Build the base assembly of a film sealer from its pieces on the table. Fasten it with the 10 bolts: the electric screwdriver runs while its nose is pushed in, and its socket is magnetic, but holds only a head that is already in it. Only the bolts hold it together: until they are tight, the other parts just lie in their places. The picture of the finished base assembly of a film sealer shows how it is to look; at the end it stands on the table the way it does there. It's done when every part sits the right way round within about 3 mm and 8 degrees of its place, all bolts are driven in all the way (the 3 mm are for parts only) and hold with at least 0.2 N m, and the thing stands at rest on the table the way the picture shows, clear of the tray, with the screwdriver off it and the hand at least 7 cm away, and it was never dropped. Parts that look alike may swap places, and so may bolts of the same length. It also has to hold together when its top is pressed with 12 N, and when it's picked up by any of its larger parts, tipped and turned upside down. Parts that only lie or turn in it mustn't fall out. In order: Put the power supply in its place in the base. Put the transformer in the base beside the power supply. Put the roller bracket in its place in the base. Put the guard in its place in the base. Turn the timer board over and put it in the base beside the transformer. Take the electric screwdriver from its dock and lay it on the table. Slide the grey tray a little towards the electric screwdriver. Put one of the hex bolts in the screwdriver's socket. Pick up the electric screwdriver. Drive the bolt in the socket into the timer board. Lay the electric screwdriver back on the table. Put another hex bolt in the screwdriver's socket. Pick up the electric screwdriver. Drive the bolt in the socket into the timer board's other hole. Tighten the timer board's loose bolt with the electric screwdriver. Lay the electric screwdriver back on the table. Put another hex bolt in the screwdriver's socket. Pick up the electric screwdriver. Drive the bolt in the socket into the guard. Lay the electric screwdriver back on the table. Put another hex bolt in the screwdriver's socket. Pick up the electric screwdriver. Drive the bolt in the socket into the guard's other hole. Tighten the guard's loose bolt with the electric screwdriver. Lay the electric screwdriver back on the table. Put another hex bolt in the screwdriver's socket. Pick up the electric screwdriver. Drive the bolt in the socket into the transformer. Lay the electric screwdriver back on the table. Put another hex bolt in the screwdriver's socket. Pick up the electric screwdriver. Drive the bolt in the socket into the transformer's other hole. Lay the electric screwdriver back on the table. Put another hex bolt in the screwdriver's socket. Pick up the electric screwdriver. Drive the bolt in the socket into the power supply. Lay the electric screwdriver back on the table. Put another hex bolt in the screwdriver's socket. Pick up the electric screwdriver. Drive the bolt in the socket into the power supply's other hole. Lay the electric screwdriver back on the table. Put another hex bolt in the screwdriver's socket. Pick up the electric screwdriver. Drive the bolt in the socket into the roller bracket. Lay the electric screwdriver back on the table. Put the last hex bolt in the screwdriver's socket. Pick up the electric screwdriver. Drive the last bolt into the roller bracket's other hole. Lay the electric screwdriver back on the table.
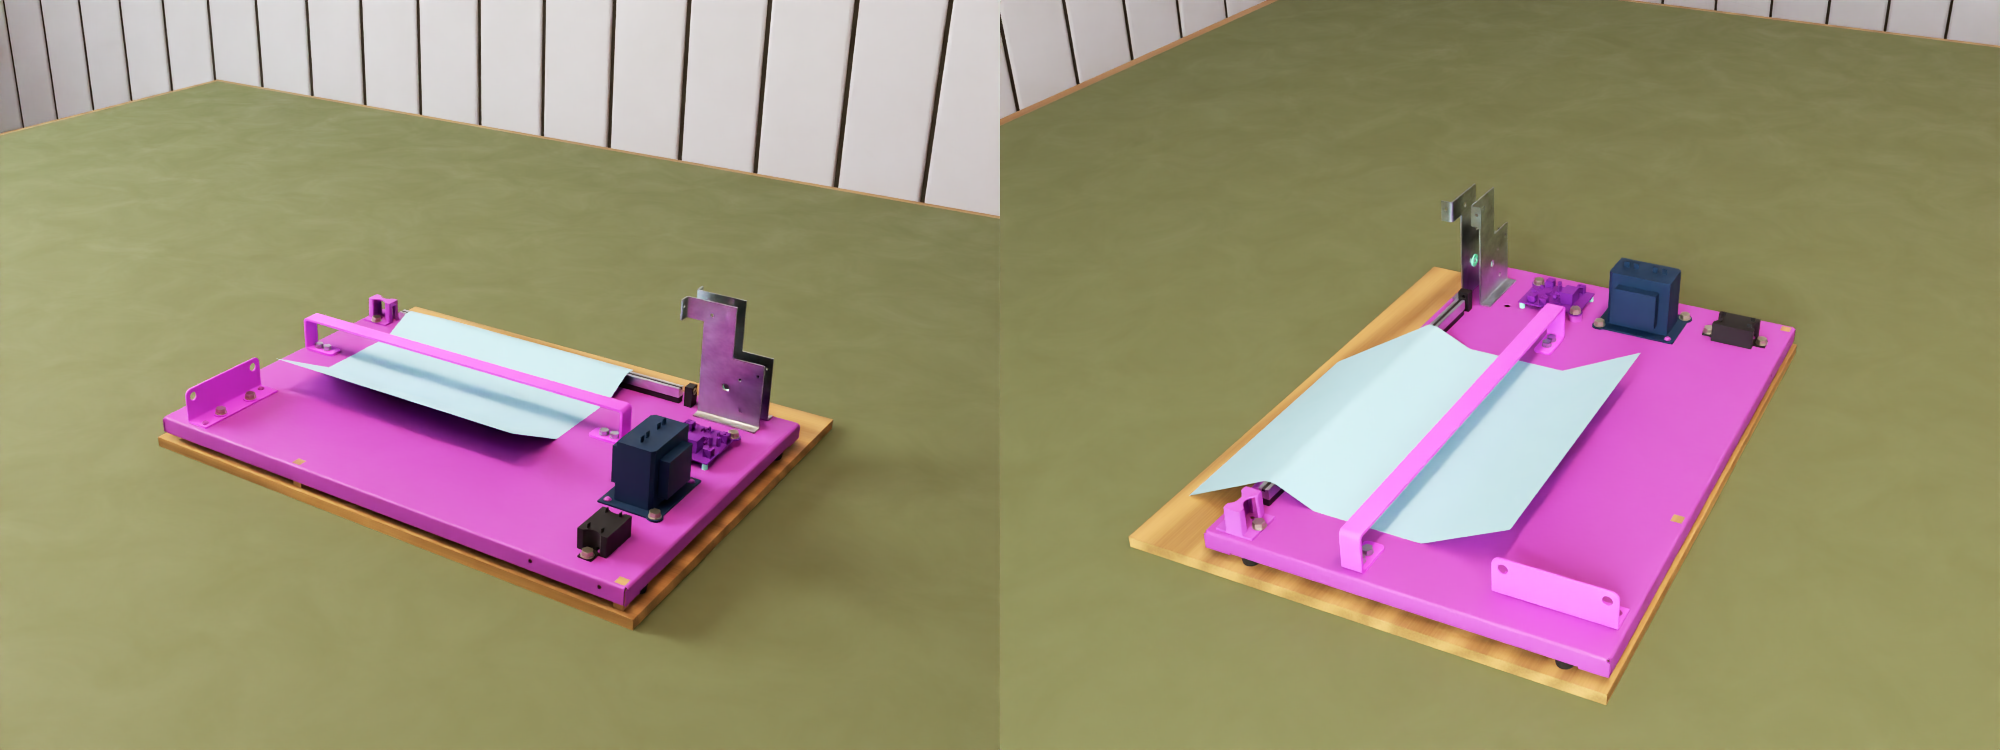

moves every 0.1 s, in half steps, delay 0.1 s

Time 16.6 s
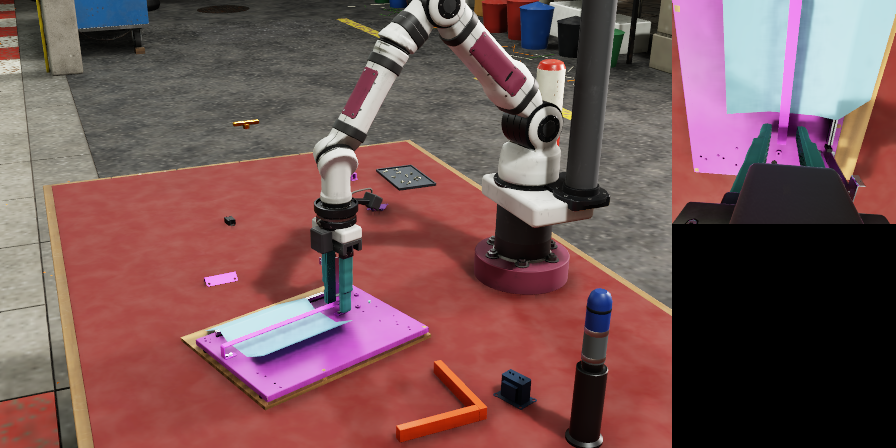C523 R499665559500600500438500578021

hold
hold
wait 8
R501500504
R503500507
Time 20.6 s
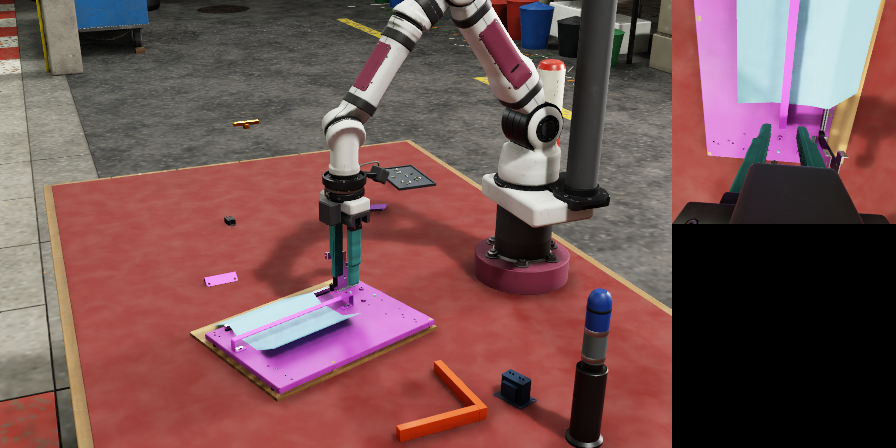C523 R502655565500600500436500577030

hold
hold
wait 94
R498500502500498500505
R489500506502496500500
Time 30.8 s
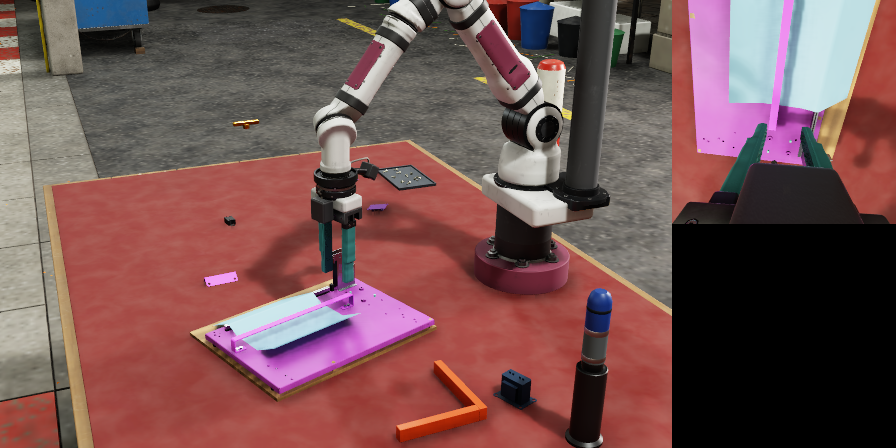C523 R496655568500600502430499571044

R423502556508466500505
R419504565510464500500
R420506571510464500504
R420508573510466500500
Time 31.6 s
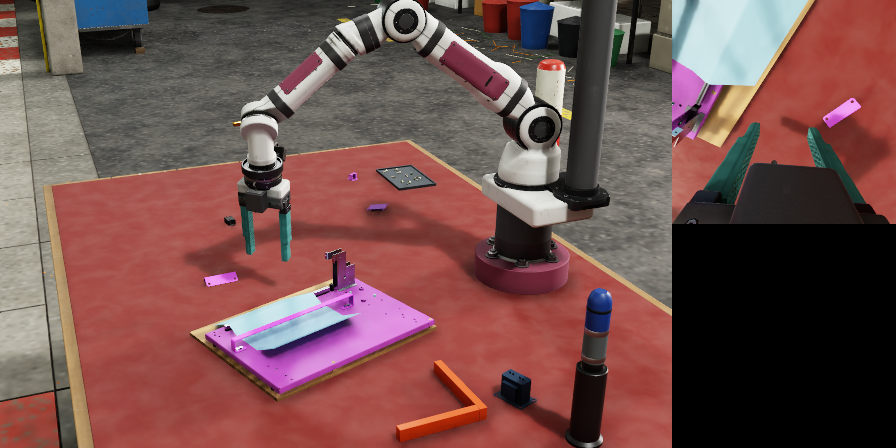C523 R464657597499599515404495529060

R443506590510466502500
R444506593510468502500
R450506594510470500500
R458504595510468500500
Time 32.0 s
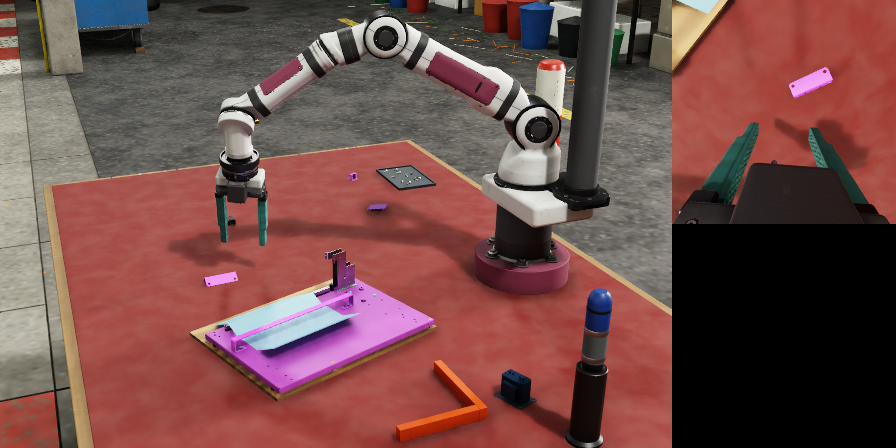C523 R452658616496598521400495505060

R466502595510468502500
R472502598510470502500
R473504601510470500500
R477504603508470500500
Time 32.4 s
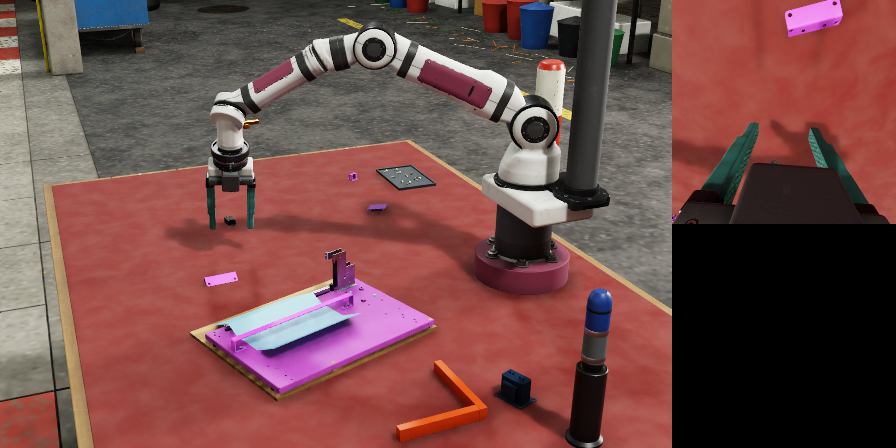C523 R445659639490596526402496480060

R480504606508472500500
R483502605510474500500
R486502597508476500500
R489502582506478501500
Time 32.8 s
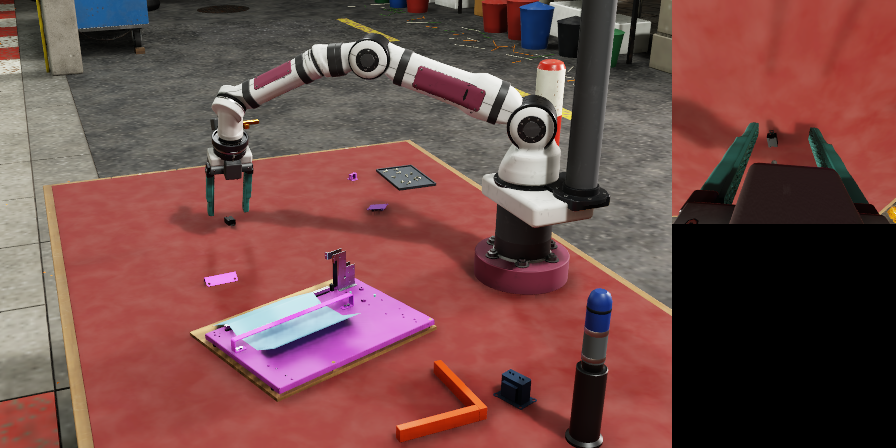C523 R442660658487595528407498463060

R493502562506484501500
R495500542506490501500
R499502526504494501500
R499500514
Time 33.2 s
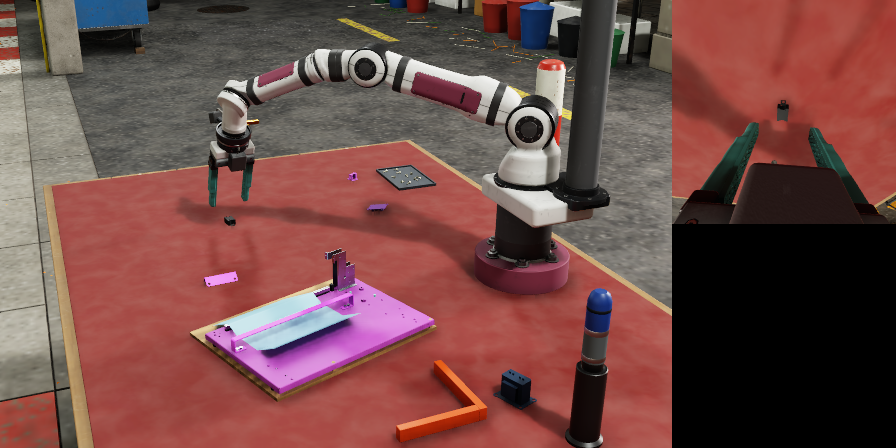C523 R440660670484594530412500453060

hold
hold
hold
hold
R500500500500498500500
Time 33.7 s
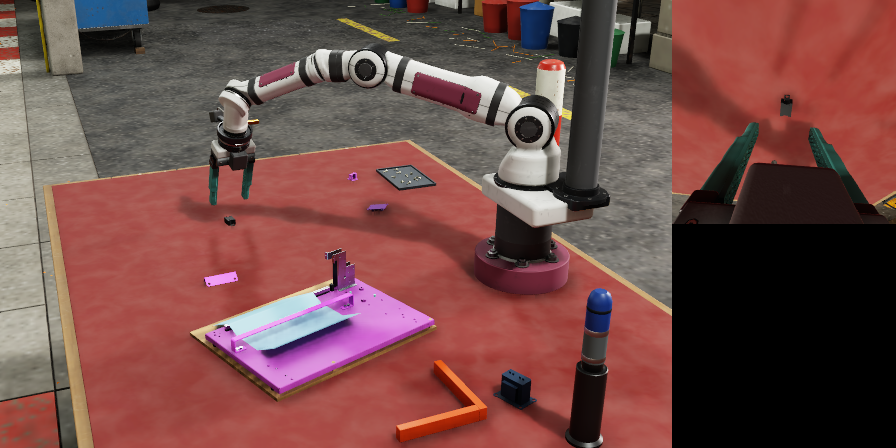C523 R440660671483594530412499453060

hold
hold
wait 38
R500504500
R500508500
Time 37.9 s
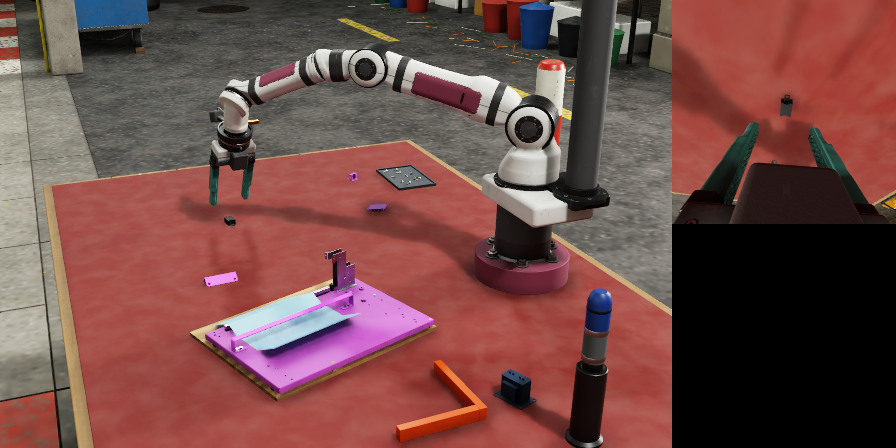C523 R440660671483594530412499452060

R500514500
R500522500
R500528502
R500532502500500500487
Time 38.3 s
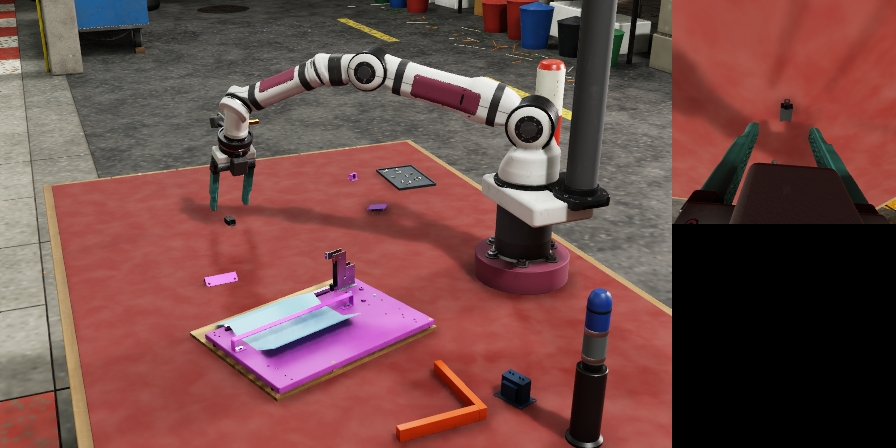C523 R440665671483594530412500452060

R500530500
R500528498500498500479
R500522498
R500518500500500500500
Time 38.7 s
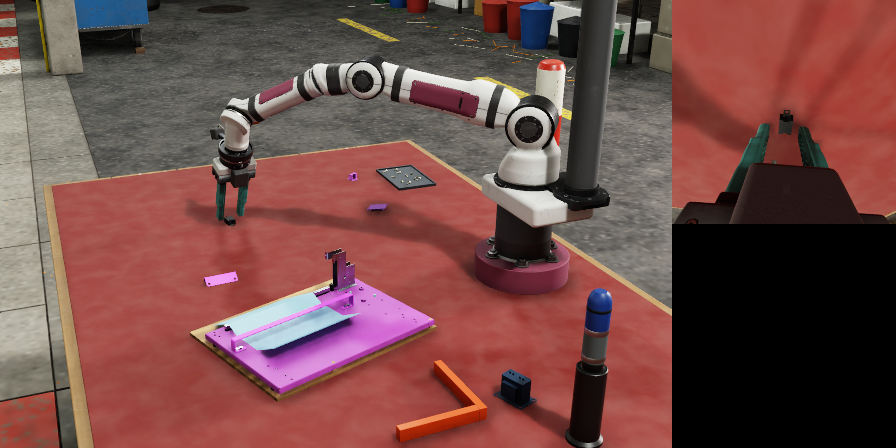C523 R440670671483594530413500451034

R500512500
R500508500
hold
R500500500500500500503
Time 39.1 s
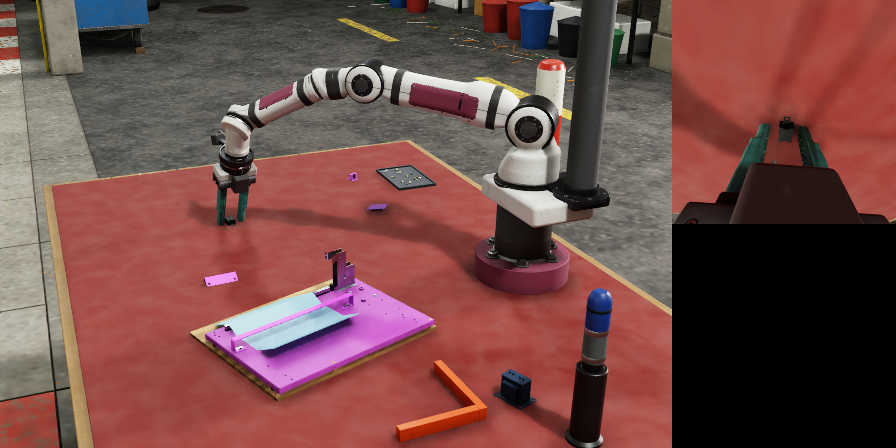C523 R441672671483594530412500452034

hold
R500500500500500500466
hold
hold
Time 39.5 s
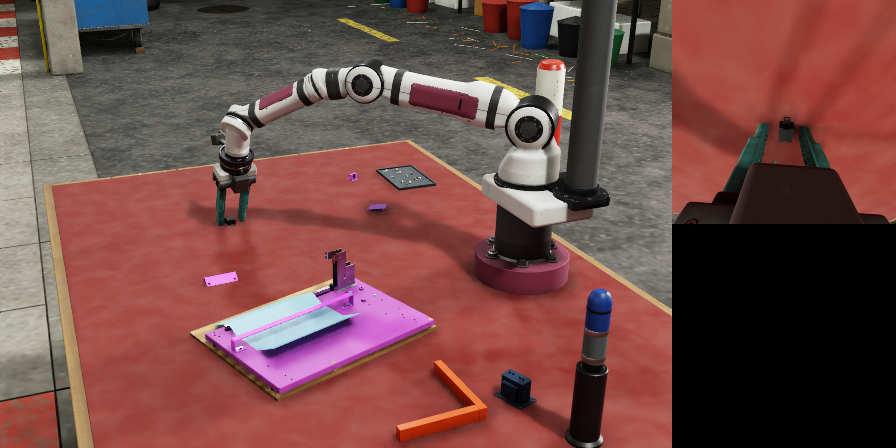C523 R441672671483594530412500452037

hold
hold
hold
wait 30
R500494500
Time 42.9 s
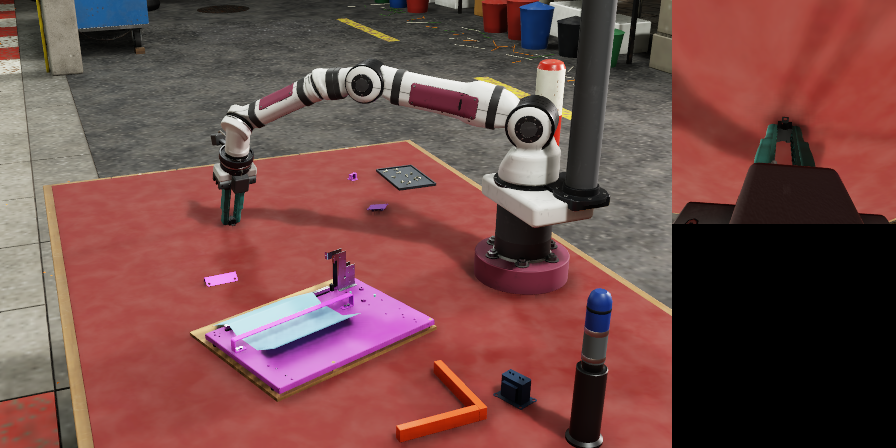C523 R441672671483594530412500452015

R499486496
R499478487500504500500
R501474478500512500500
R502472462500520500500
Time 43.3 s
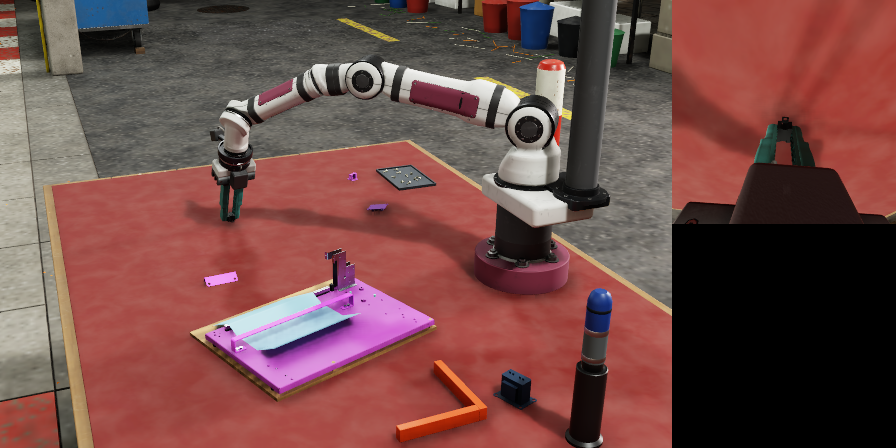C523 R440668668484594531411499455015

R502470443500528500500
R504476423500536500500
R504480409500544498500
R510484402498548498500
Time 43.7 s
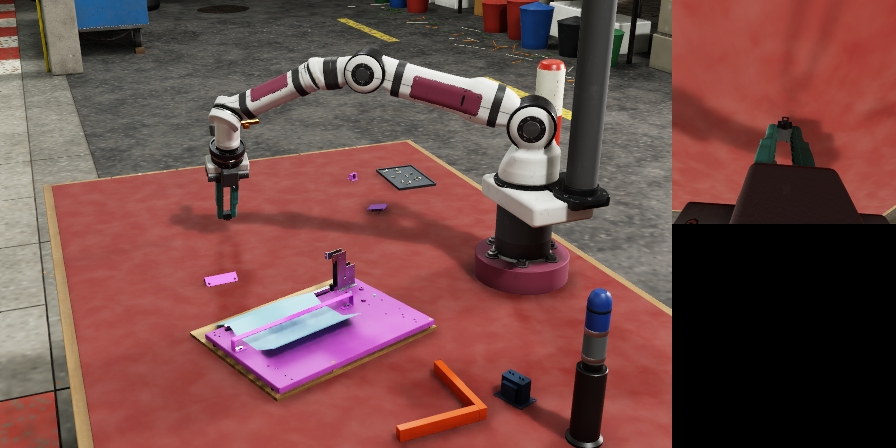C523 R441663653492594534402499479015

R516488401498552500500
R523490401500554500500
R529490398500554498500
R532490396498554498500
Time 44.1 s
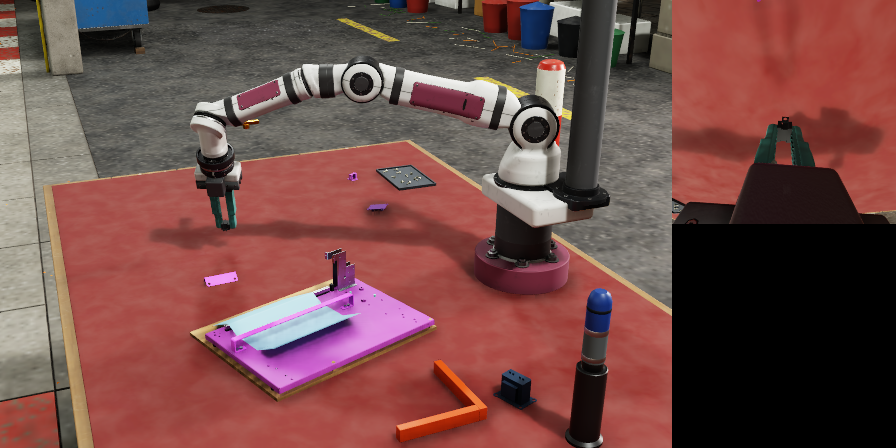C523 R445660632504594535401498517015

R536490397498554498500
R541492398498556498500
R547494401498556500500
R553494401498558500500
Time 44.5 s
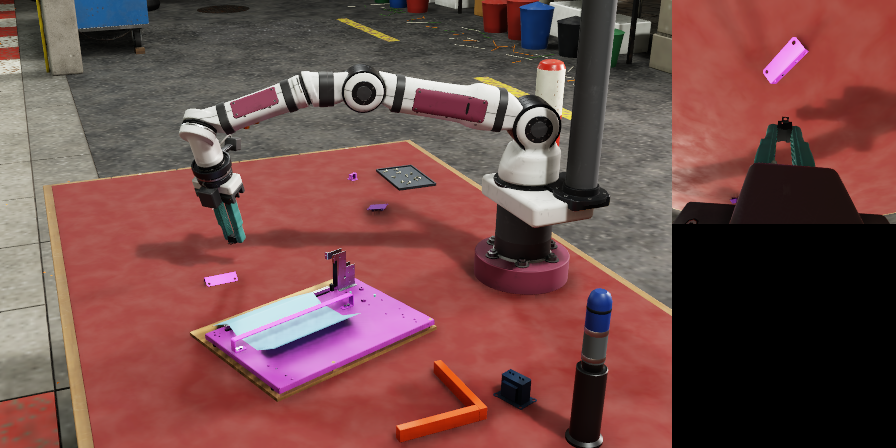C523 R453658610517594530416498554015

R559492402498558498500
R566490407498558498500
R573490413498560498500
R578492418498560498500
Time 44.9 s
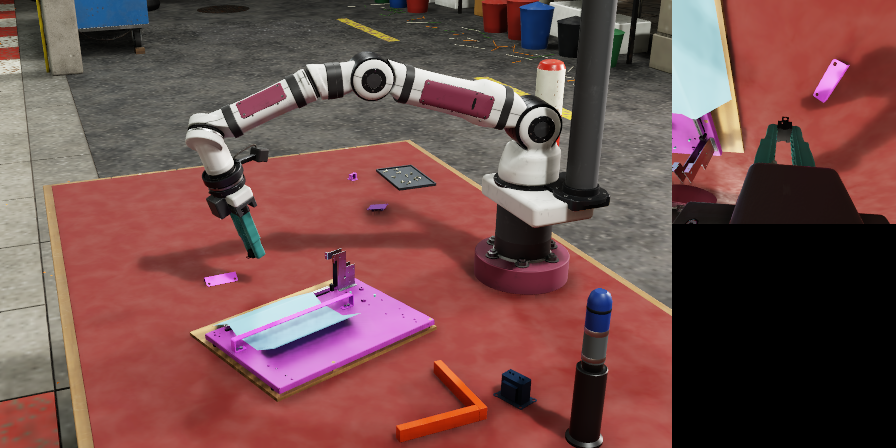C523 R467656591527594520445498584015

R581494423498562498500
R584496430498562500500
R587496432496562499500
R591494435496562497500
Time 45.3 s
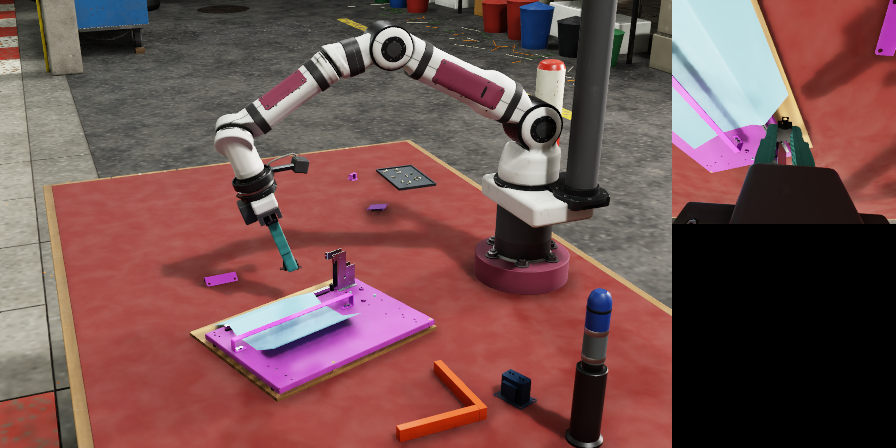C523 R484656575532594506486499599015

R590494439498562498500
R591496445498562498500
R594500450498562498500
R597506455498562498500
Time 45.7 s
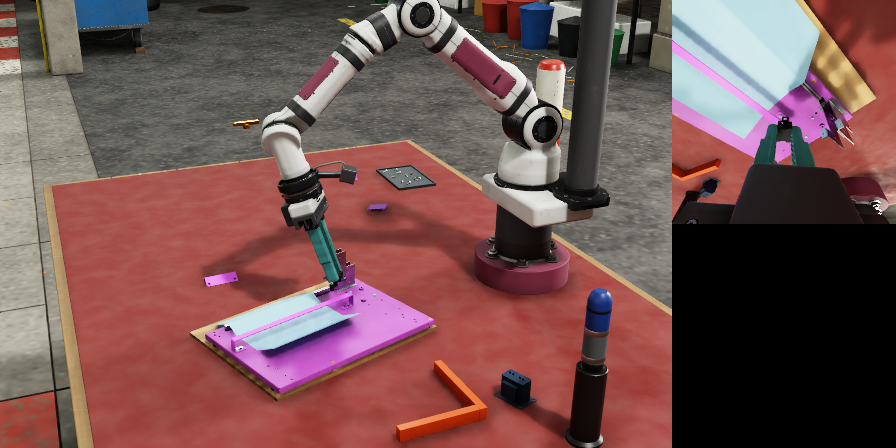C523 R503655563531594491531499595015

R596510461498562498500
R590512468498558498500
R579514475498550500500
R561518482498540500500
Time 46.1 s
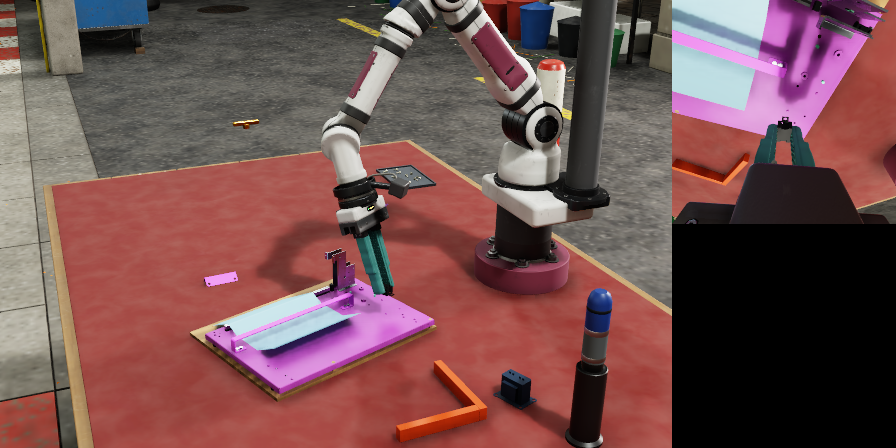C523 R522658556525594478566500575015

R543522488498528498500
R526522495500518498500
R513520499500508500500
R504516501
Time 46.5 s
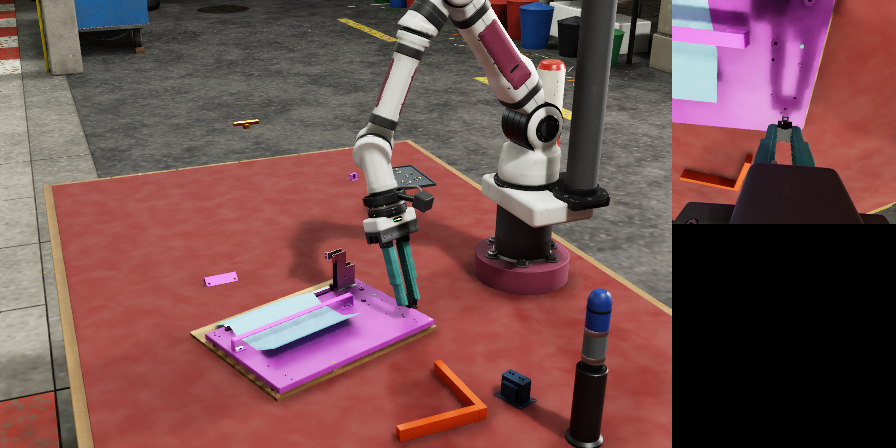C523 R528662555522594474577500564015

R500510502
hold
R500502500
hold
hold
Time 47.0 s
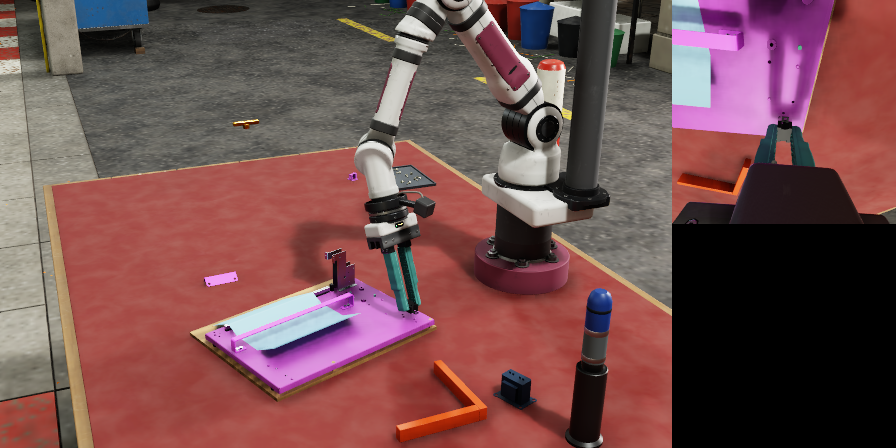C523 R528664555522594474577500564015

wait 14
R500502498
R498504498498502500500
R499508496
R499512494
R499510496
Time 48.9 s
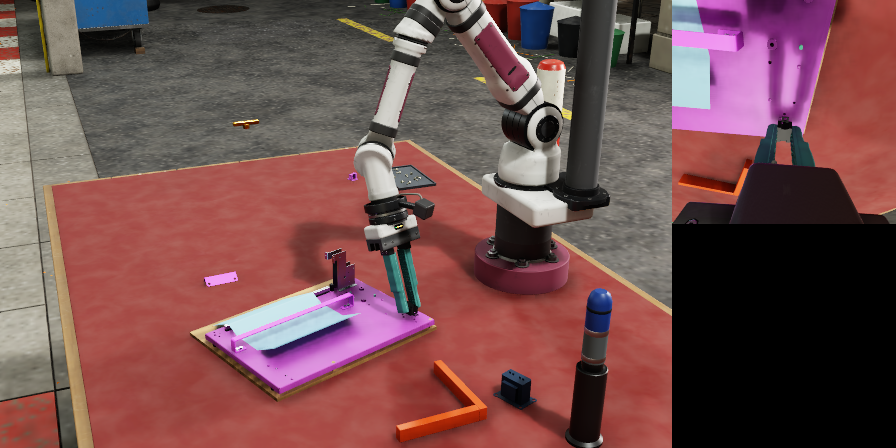C523 R528665554522594473577500564015

R500506498498500500500
hold
hold
hold
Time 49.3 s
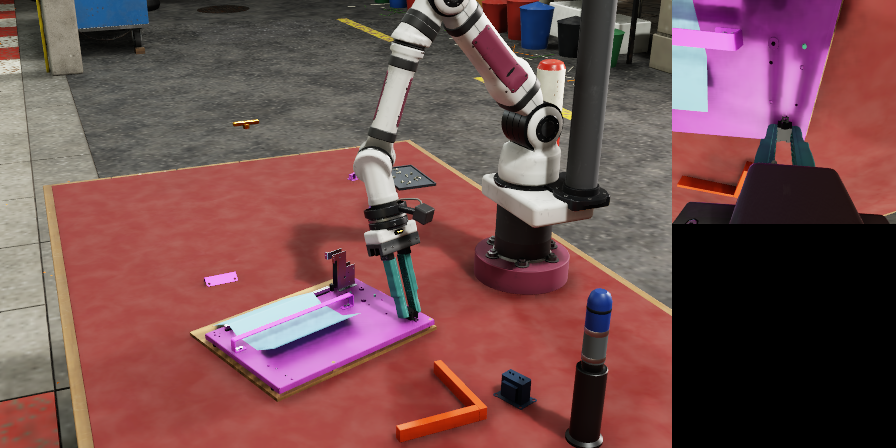C523 R528666554522594473577500564015

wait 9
R498502500
R498504500
R500506502
hold
R502506502
